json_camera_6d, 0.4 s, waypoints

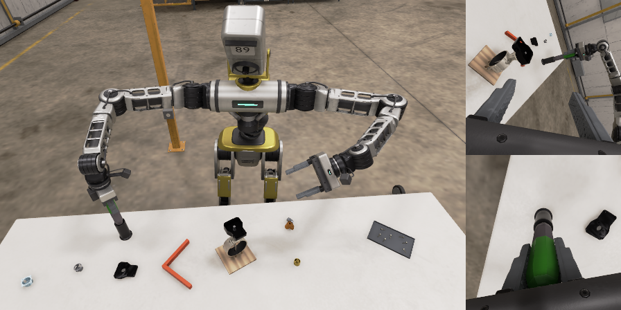R -426 185 976, 2 75 66, 61 51 -61, 30. L 193 89 857, -90 40 17, -42 -90 -10, 73. Base. Camera 944, -3 -76 -65
{"right": {"position": [-0.426, 0.185, 0.976], "rotation": [0.789, -0.416, 0.452, 0.614, 0.507, -0.605], "gripper": 0.030}, "left": {"position": [0.193, 0.089, 0.857], "rotation": [-0.109, 0.163, -0.981, -0.420, -0.902, -0.104], "gripper": 0.073}, "base": [0.000, 0.000, 0.000]}

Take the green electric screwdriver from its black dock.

{"right": {"position": [-0.428, 0.145, 0.941], "rotation": [0.791, -0.413, 0.452, 0.612, 0.505, -0.609], "gripper": 0.001}, "left": {"position": [0.272, 0.122, 0.884], "rotation": [-0.024, 0.463, -0.886, -0.603, -0.714, -0.356], "gripper": 0.058}, "base": [0.000, 0.000, 0.000]}
